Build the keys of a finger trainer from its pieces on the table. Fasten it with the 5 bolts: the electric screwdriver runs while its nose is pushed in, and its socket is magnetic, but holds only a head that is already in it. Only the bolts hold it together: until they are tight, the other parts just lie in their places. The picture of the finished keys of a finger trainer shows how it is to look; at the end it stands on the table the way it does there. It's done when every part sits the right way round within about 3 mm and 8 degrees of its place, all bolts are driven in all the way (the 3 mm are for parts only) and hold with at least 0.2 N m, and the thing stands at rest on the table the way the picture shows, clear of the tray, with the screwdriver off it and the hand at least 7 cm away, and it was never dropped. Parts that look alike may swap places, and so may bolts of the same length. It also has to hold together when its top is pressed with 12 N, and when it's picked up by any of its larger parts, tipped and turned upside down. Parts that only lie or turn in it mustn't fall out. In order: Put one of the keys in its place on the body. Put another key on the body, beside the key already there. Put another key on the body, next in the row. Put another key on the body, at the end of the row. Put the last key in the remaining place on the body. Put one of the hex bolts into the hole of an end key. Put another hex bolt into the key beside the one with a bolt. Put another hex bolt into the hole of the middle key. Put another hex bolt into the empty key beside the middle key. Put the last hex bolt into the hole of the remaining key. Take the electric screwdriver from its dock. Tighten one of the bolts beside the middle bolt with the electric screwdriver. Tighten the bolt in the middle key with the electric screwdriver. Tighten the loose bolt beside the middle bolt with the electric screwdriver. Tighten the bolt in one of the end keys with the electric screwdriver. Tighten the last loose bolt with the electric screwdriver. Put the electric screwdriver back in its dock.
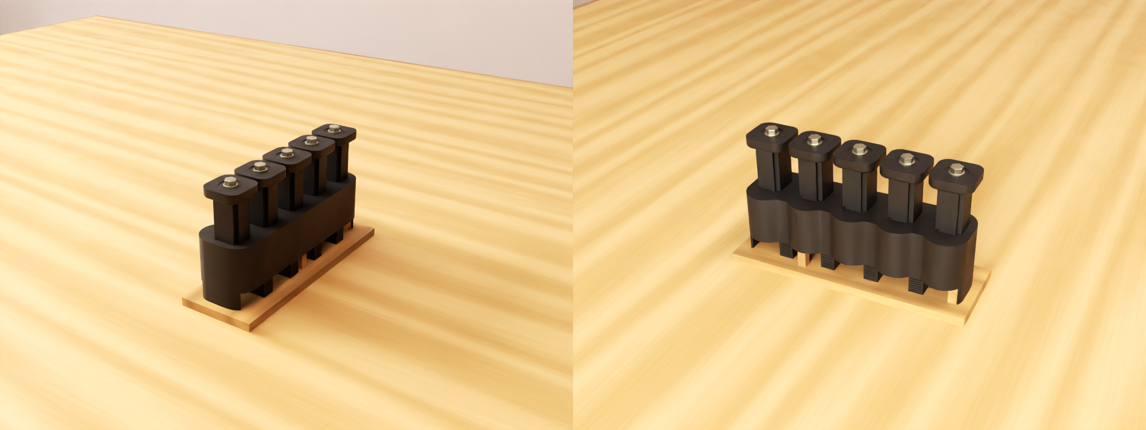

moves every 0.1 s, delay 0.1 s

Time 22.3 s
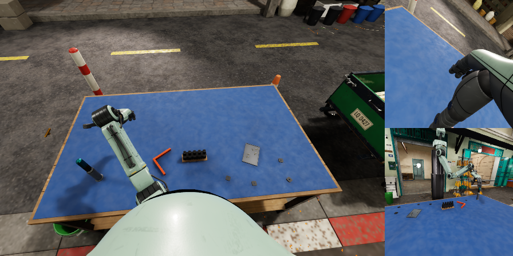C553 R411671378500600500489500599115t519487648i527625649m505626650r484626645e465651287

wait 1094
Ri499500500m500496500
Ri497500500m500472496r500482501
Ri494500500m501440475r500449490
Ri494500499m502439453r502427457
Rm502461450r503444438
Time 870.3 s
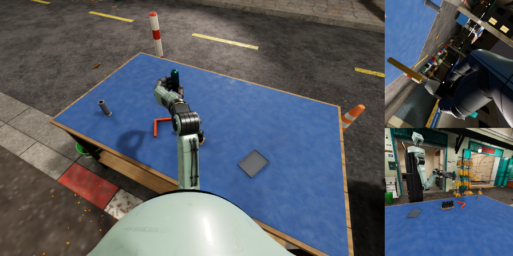C553 R481615390526515596403506525024t519532649i526575650m506575650r484573646e496663272

R538531487499501499500i500484494
R533536489
R527538492500502499500r501497499
R518535495m500496499
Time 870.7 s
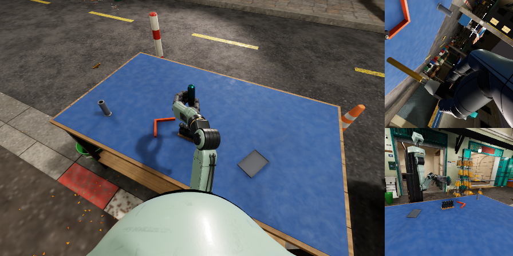C553 R496630385526515595404507525024t519532649i527575650m506574650r484573646e500666258

R510530497
R505522498
R502514498
R501506498
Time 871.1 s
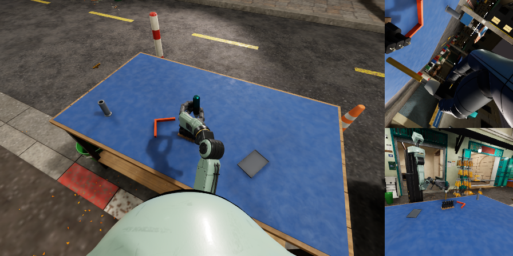C553 R501643384528514595404507527024t519532649i527575650m505575650r484573646e498667248

R500501499
hold
hold
hold
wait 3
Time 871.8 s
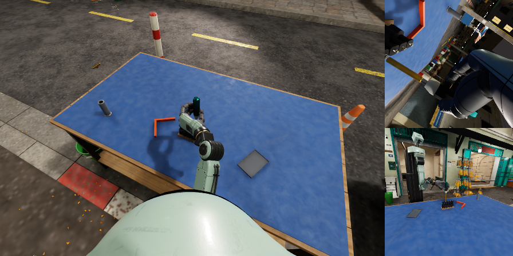C553 R501643384528515595404508527024t519532649i527575650m505575650r484573646e498667248

hold
hold
hold
Rr500497499
Rt500524493
hold
hold
hold
hold
hold
hold
hold
hold
hold
hold
hold
hold
hold
hold
hold
hold
hold
hold
hold
hold
hold
Rt501524493
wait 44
Rt501524493
hold
hold
hold
hold
hold
hold
hold
Rr500498499
hold
hold
hold
hold
hold
hold
hold
hold
hold
hold
R499501500
R498503501
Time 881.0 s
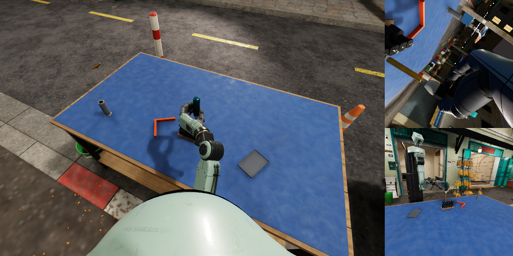C553 R501643384528515595404508527024t519532649i527575650m505575650r484573646e498667248

R498502501
hold
hold
hold
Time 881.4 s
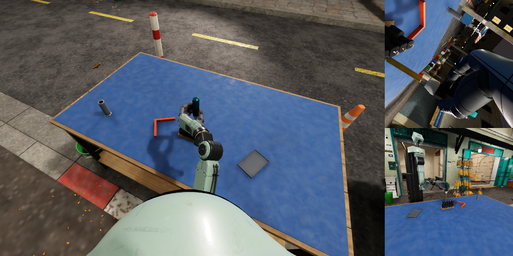C553 R500644384528515595404508527024t519532649i527575650m505575650r484573646e498667247

hold
Rr500498500
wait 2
Rr500497499
hold
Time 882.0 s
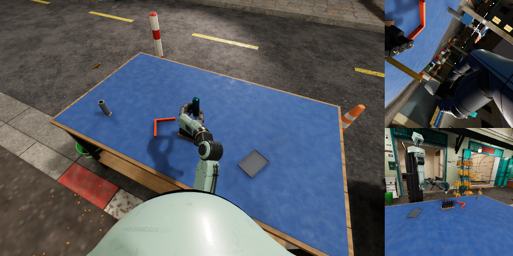C553 R500644384528515595404508527024t519532649i527575650m505575650r484574646e498667247

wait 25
Rm499496498
hold
hold
hold
hold
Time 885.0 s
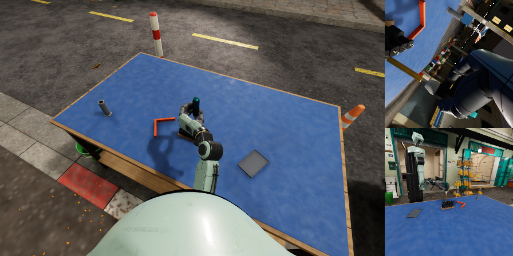C553 R500644384528515595404508527024t519532649i527575650m504575650r483573646e498667247

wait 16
Rt500524493
hold
hold
hold
hold
hold
hold
hold
Ri500484494
hold
hold
hold
hold
hold
R501499500
Rm501497499
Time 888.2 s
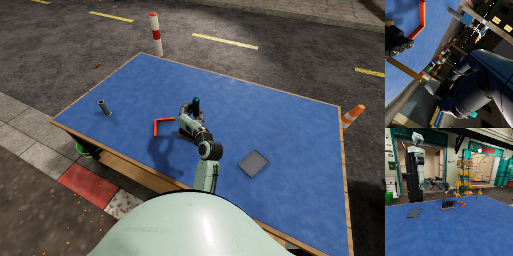C553 R500644384528515595404508527024t519532649i527575650m504575650r483573646e498667248

hold
hold
Rm500496499
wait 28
Rr501497499
hold
hold
hold
R499499501
hold
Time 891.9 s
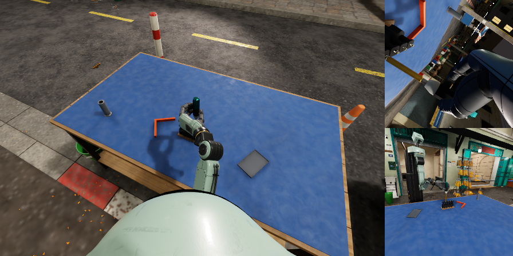C553 R501644384528515595404508527024t519532649i527575650m505575650r484573646e498667248

hold
hold
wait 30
R500501500
R500504500e500506501
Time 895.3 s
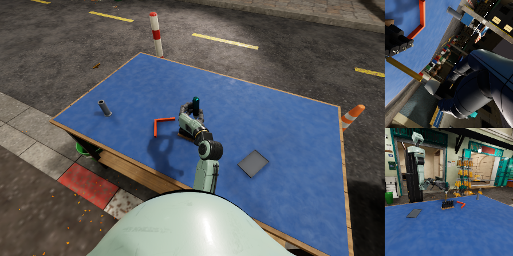C553 R500644385528515595404508527024t519532649i527575650m505575650r484573646e498667248

R500508500e500510501
R500507500
hold
hold
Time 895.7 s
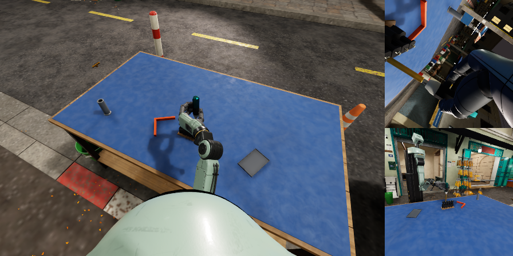C553 R500644385528514595404507527024t519532649i527575649m505575650r484573646e499667249

R500503500
Rr500497499
hold
Rt502524494
hold
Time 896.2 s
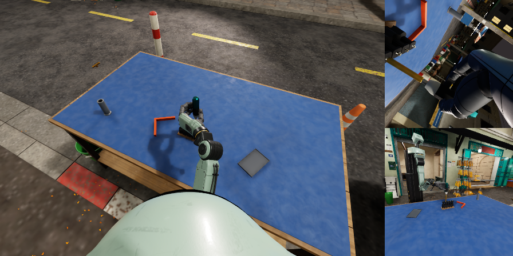C553 R500644385528514595404507527024t518532649i527575649m505575650r484573646e498667248

hold
Rt502524493
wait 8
Rt503524493
Rt504535488i500478492m501493497r500496499
R501505500t504537486i500477491m501492497
R501506500t504538486i500476491m501491497
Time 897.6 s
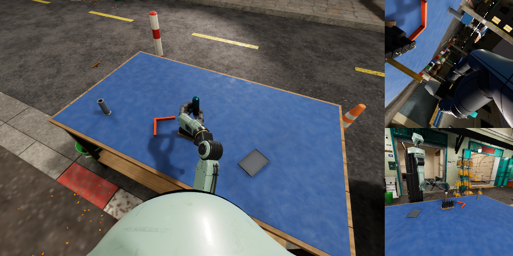C553 R500644385528514595404507527023t519532649i527575649m505575650r484573646e498667248

R500507500r501495499
R500508500
Rt504538486
Rr500494498
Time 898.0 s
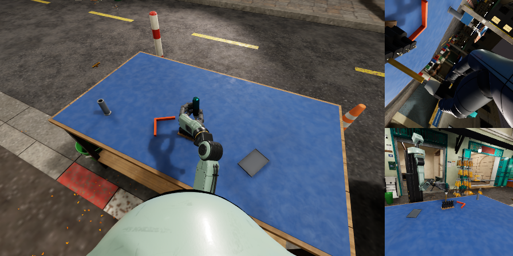C553 R500645385528513595404507527023t519532649i529574650m505574650r484573646e498667248

R500508501
hold
R500508500
R500509500
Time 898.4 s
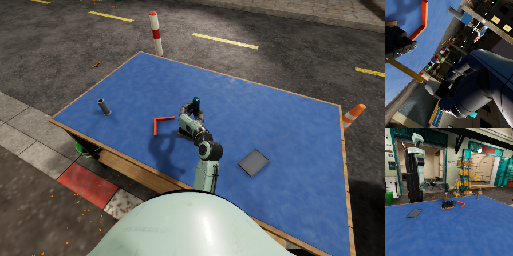C553 R500645385528513595404507527023t519532649i529574650m505574650r483573646e498667248

Rt505538486
R500509500
R499510501
R500510501
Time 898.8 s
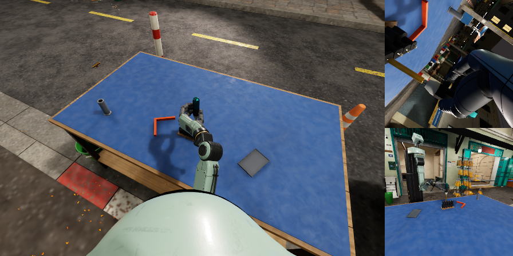C553 R500645385528513595404507527023t519532649i529574650m505574650r483573646e498667248

R500511500
Rm500492497
R500511501t505539485i498479492m500490495r501493497
hold
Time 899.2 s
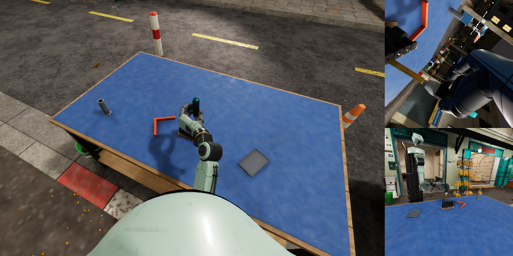C553 R500645385528513595404507527023t519532649i529574650m505574650r483573646e498667247

R500511501
Rm501490496r501494498
hold
hold
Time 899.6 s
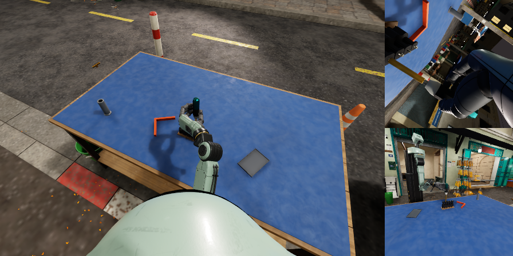C553 R500646385528513595404507527023t518532649i527574650m505574649r484572646e498667248

hold
R500510501
hold
hold
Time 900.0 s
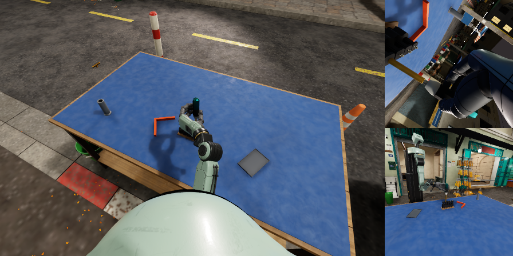C553 R500646385528513595404507527023t518532649i527574650m505574650r484573646e498667248

hold
hold
hold
hold
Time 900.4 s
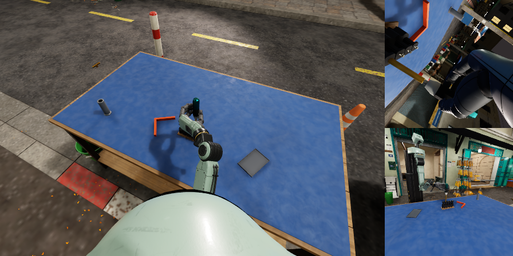C553 R500646385528513595404507527023t518532649i527574650m505574650r484573646e498667247

Rm501492497
Rt505540485i499480493m501491496
hold
hold
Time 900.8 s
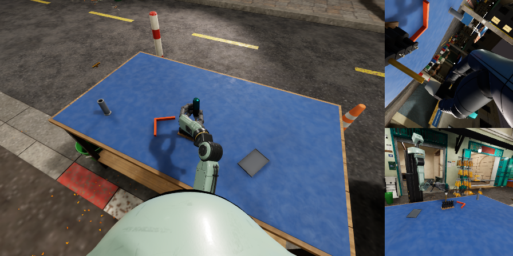C553 R500646385528513595404507527023t518531649i527574650m505573649r484572646e498667247

hold
hold
hold
hold
hold
Ri500479492
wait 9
Rt506540485
hold
R498509501498500499500t505536487i499481493m500491496
R494508502497500496500t505534489i499482494m500492497
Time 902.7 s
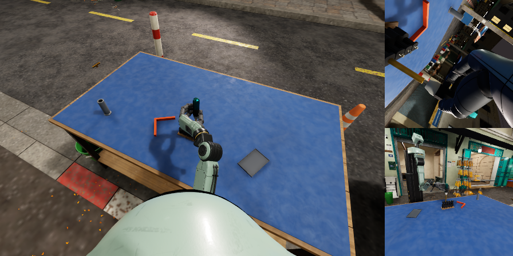C553 R500646385528513595404507527023t519531649i528574650m505573650r484572646e498667247

R490507504496499493500t505532489i499483494m500493497r500495498
R488507505495500491500t504530490i499484495
R488507506494500490500t504530491i499485495
R487507507493500490500t504529491m501494497
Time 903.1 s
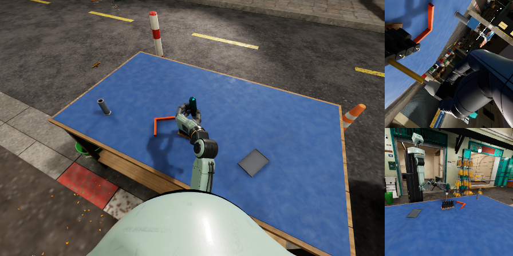C553 R497646386529514595405517527023t519531649i528574650m505573650r483572646e498667250

R485507508493500490500r501496499
R483507508493499489500t504528492i499486496m500495498
R483507508493499488500t503528492m500495498
R484507507493500488500
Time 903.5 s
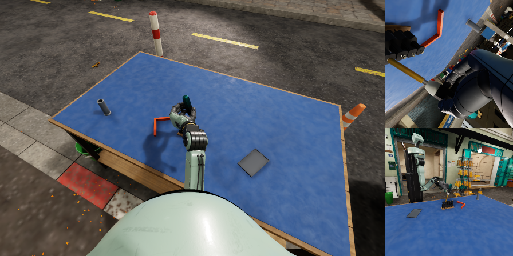C553 R490647390532517593410537524024t519531649i527574650m505573649r484572646e497666259

R487506506494500490500i500486495
R493504503496499495500r500495498
R500498500t504527492
R504486498501500502500
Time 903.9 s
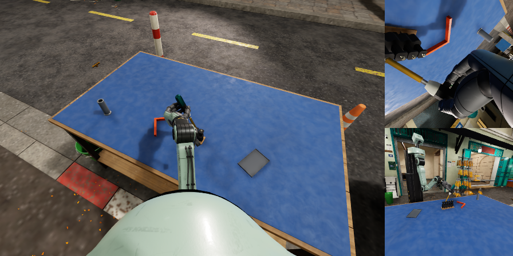C553 R486649391534519592415549521024t519531649i527574650m505574650r484573646e496665263

R505478497503500506500
R505482497505500509500t501526493i499484495
R506491497506500511500t500526493r501497499
R507495496506500513500
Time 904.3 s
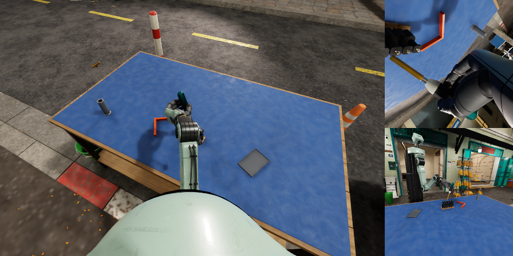C553 R488642390533519593412541523023t521532649i527575651m505574650r483571646e497665263

R509497496507500513500t499525492i500483494
R509498496507500512500r500497499
R509501495506500512500
R510502495507500512500
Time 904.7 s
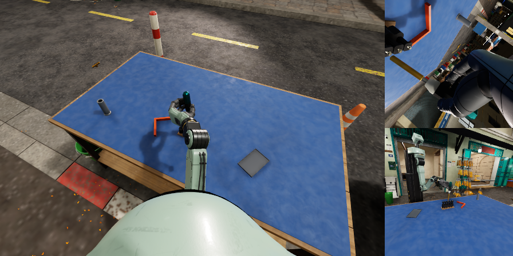C553 R491641389529516594406521526023t521532649i528575650m505574650r484571646e498666256

R509502496506500510500
R505501497503500505500t499526493
hold
R500500500
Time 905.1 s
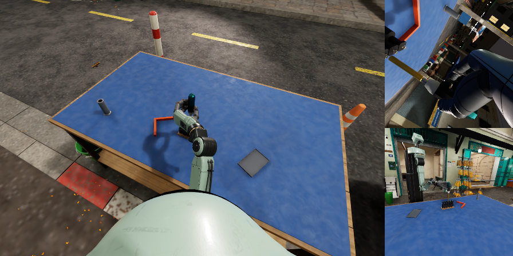C553 R495641387527513595404505526023t521532649i528575650m505574650r484571646e498667250

Rt499526492
Rt498526492
hold
R500499500
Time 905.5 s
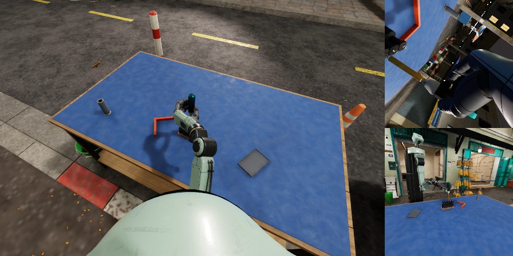C553 R495642387527513595404505526024t520531649i528575650m505574650r484571646e498667250

hold
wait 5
Rt498526492
hold
hold
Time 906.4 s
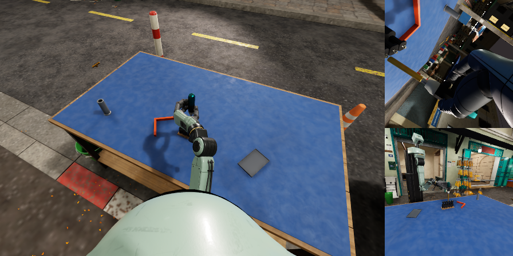C553 R495641387527513595404505526024t519531649i528575650m505574650r484572646e498667250

hold
hold
hold
hold
hold
Rt498526492
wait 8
Rt497526492
hold
hold
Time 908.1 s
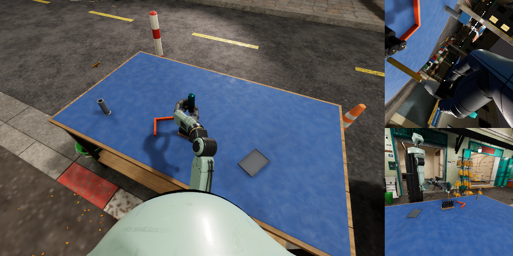C553 R495641387527513595404505526023t519531649i528574650m505574650r484572646e498667250

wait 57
Rt498525492
hold
hold
R499500499
R497501499
R497501499
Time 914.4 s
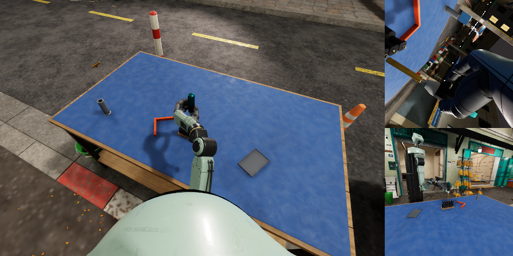C553 R494642387527513595404505527024t519531649i528574650m505574650r484572646e498667250

hold
hold
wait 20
Ri499484495
hold
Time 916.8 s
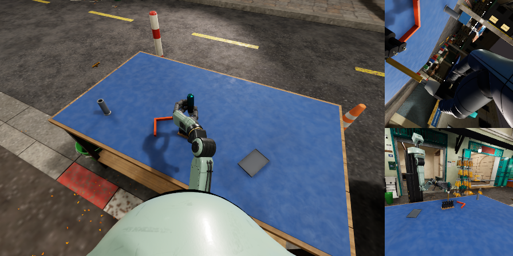C553 R494642387527513595404505526024t519531649i528574650m505574650r484572646e498667250

hold
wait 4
Rt499526493
hold
hold
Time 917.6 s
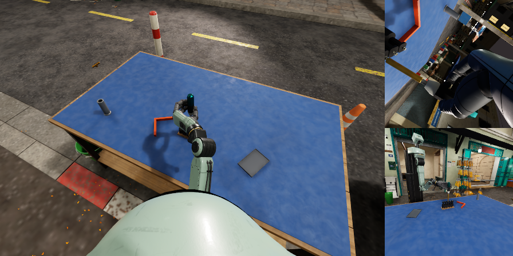C553 R494642387527513595404505526024t518531649i527574650m505574650r484572646e498667250

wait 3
Ri500484494
hold
hold
Rm500495498
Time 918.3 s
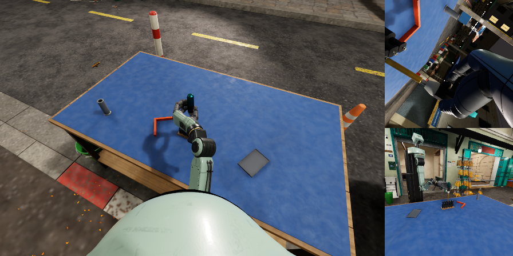C553 R494642387527513595404505526024t518531649i528573650m505574650r484572646e498667250

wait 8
Rt500526492
hold
hold
hold
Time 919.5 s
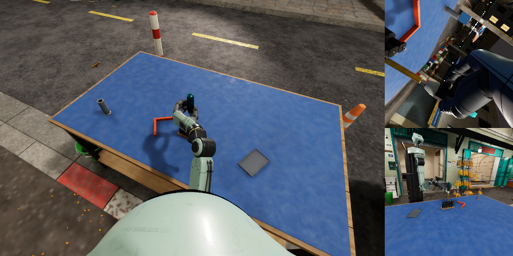C553 R494642387527513595404505526024t518530649i528573650m505574649r484572646e498667250

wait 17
R499499500
R498499501
R498500501t501526493
R498500501
hold
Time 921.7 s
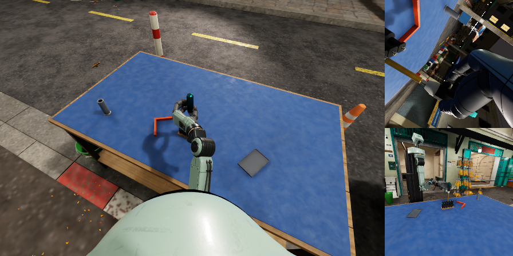C553 R493642388527513595404505527024t518530649i528573650m505574649r484572646e498667250

R499498500
hold
hold
hold
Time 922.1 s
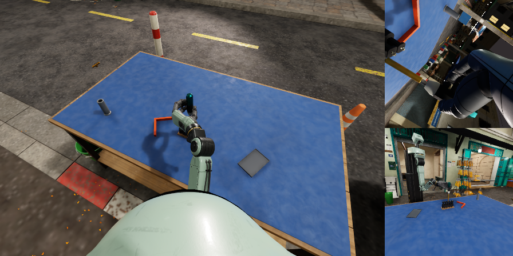C553 R493642388527513595404505526024t519530649i528573650m505574649r484572646e498667250

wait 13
Ri498484494
hold
hold
hold
hold
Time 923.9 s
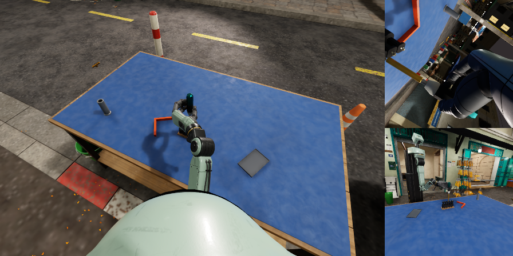C553 R493642388527513595404505526024t519530649i527573650m505574650r484572646e498667250

hold
hold
hold
hold
hold
Rm501496499
Rt500526493
hold
hold
hold
hold
hold
hold
hold
hold
hold
hold
Rm500495498
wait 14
R501499499
hold
R501500499
R502500499
